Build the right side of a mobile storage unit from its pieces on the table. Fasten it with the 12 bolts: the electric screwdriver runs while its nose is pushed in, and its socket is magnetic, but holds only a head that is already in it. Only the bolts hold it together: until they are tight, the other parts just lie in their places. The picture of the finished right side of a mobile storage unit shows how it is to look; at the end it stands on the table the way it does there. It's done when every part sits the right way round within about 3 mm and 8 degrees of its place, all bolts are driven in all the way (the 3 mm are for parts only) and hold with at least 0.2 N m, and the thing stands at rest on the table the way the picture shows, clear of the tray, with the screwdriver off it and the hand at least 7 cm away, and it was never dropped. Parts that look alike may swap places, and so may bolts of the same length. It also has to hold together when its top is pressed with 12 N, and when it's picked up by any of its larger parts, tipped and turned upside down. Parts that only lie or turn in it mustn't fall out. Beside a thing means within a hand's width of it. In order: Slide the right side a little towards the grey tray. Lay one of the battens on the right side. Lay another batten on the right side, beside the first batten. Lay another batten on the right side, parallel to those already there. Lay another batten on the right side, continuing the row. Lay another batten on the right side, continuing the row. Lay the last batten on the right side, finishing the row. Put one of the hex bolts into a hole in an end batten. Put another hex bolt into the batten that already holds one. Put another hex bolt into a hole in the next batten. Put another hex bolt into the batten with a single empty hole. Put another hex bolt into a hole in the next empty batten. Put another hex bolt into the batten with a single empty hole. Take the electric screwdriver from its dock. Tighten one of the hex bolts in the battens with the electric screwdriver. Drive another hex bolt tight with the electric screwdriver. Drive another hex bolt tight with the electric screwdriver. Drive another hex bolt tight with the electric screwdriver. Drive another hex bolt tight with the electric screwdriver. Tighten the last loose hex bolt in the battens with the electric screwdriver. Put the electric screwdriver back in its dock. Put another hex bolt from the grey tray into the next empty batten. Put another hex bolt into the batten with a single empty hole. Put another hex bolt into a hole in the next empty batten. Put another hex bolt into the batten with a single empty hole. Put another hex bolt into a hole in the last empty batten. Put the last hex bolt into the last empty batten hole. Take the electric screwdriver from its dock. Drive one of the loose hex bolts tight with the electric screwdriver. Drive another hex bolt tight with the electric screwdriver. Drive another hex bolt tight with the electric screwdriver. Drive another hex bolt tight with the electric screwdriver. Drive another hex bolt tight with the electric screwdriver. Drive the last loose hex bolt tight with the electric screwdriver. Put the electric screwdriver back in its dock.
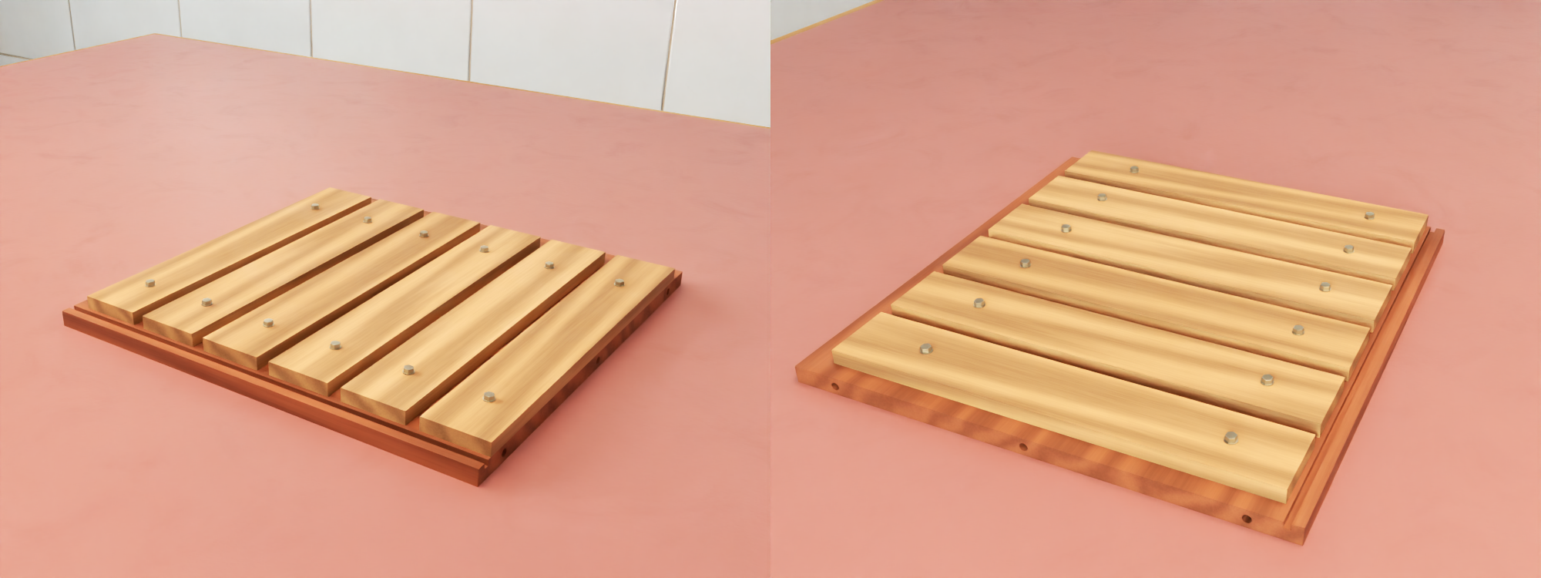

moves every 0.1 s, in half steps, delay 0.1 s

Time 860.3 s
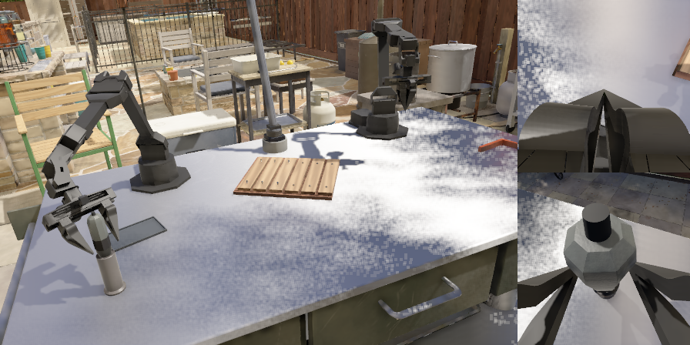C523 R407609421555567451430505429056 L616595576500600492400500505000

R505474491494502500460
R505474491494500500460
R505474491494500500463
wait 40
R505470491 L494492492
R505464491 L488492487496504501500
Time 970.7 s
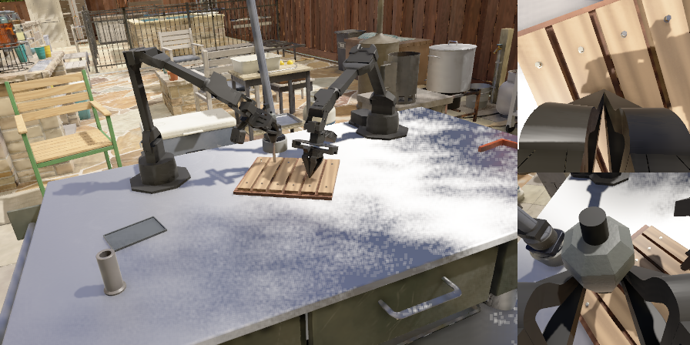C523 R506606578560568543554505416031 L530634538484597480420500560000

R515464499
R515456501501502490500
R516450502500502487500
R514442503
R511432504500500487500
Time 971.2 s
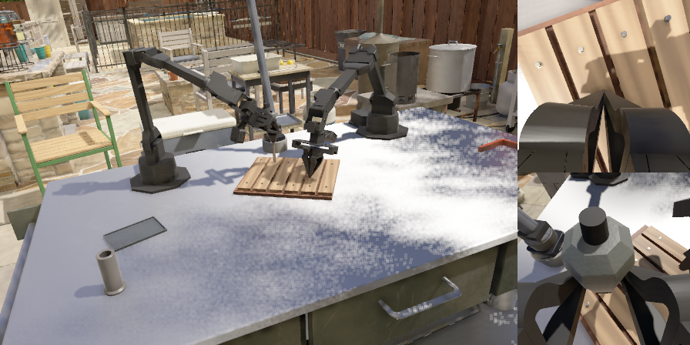C523 R506605578559568543554506416031 L530634538484597480420500560000

R497422508500498487500 L498502506
R479418512500496487500 L499496504500502500500
R460432516500494489500 L496484501497502501500
R446446521500492494500 L493472495496502505500
R443470522499492496500 L490460492494502504500
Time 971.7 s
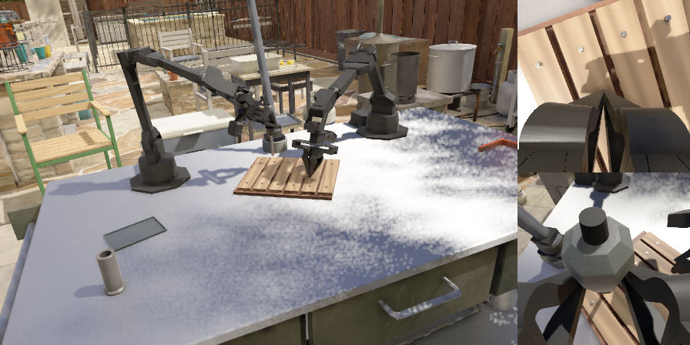C523 R503598579560567544555505417031 L530634538484597480420500560000

R455488520 L490452492494500506500
R472500513501496496500 L489446490
R487506506501498498500 L487442489491500507500
R497502501 L485442488
L487444489
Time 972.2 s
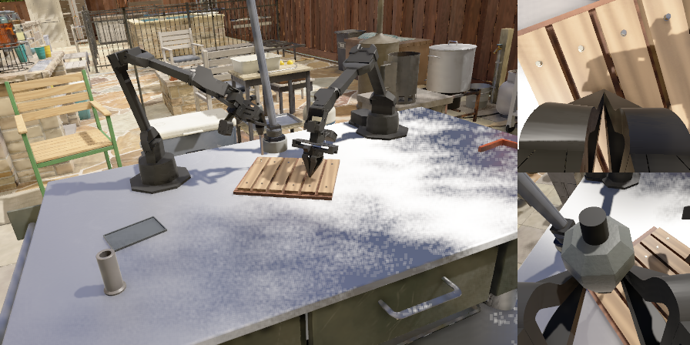C523 R495599582557568546558506419031 L531633539485597481421500561000

R503494499
hold
hold
L487444489
hold
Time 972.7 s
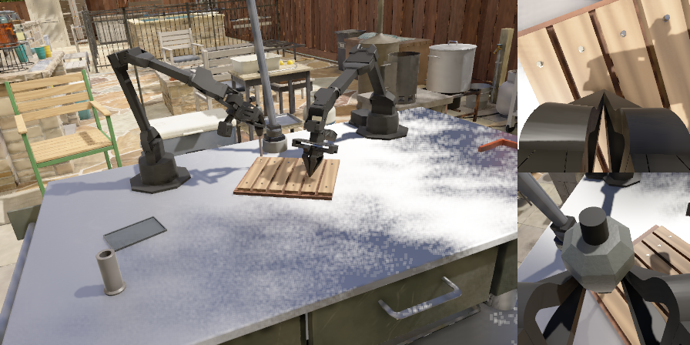C523 R494600582557568546559506419031 L531633539485597481421500561000

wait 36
R506488500
R506490500
R506492500
R504496501
R502500501
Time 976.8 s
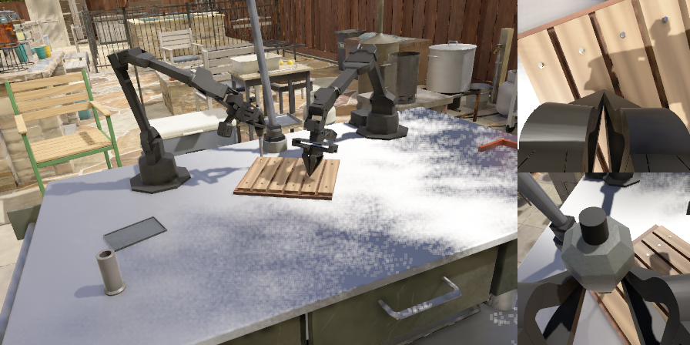C523 R494600582557568546558505419031 L531633538485597481421500561000

R502500501
R502500501
R502500501
R502500501
R503498499
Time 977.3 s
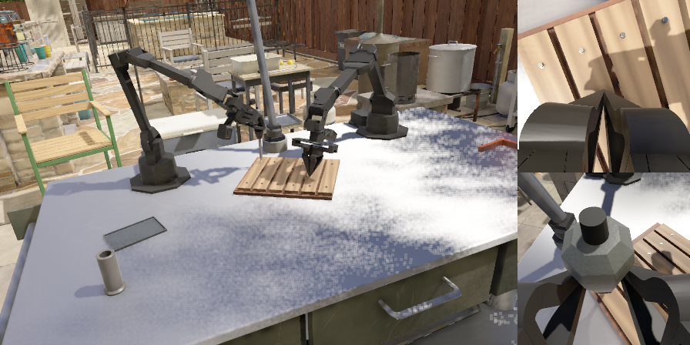C523 R494602582557568546558505419031 L531633538485597481421500561000

hold
R504492499499500497500
hold
hold
R504492499
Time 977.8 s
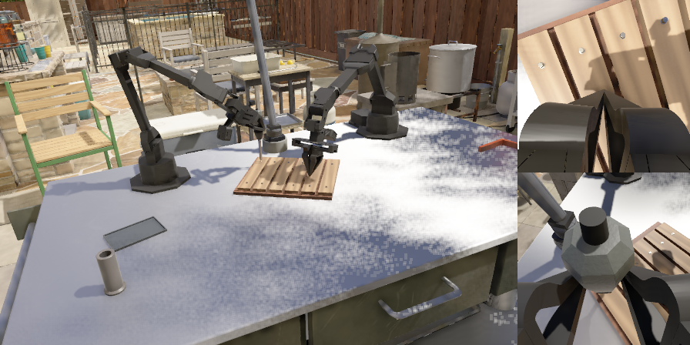C523 R494603582557568546559505419031 L530632538485597481421500561000

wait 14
R505492498
R503492497499502497500
R501492498
R499492497
R499492497
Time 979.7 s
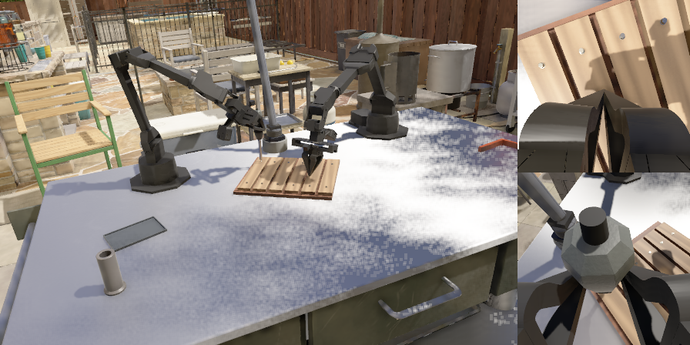C523 R494603582557568545558505419031 L530632538485597481421500561000

hold
R503490497
R505488498499500496500
R507488498
R509488499
hold
R504492499499500497500
R500494500
R500496500
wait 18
R498496499
R500500500498500499500
R498502499
R498506499
R496508499
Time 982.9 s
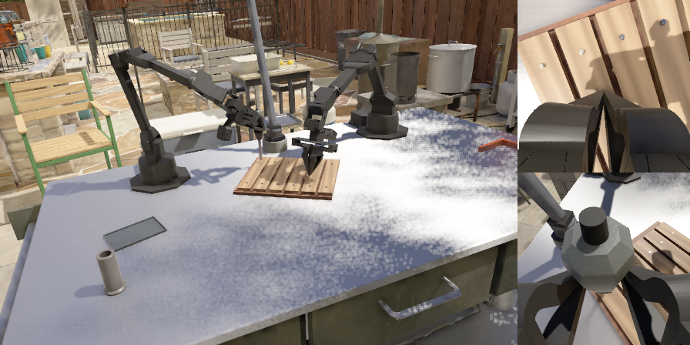C523 R494603582557568545558505419031 L530632538485597481421500561000

R496508499497498501500
R496508499
R496508499
hold
hold
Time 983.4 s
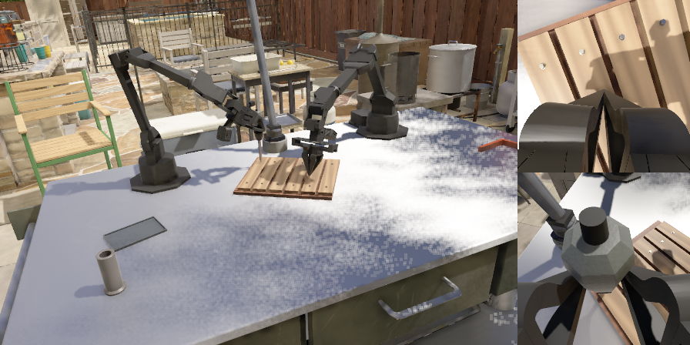C523 R494604582557568545558505419031 L530632538485597480421500561000

hold
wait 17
R499508497 L488454492
hold
R498508499
R498508499
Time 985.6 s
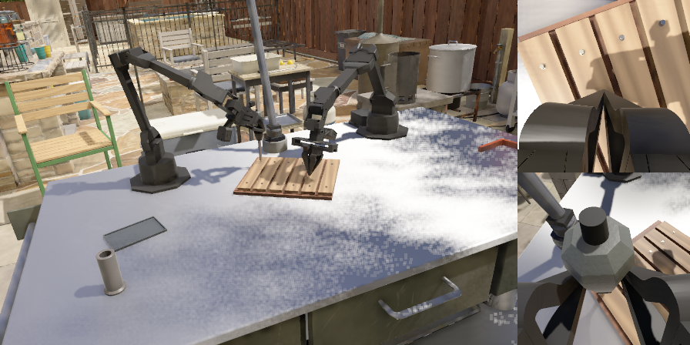C523 R494604582557568545558505419031 L530632538484597480421500561000

R498510499
hold
R498510499
R498510499
hold
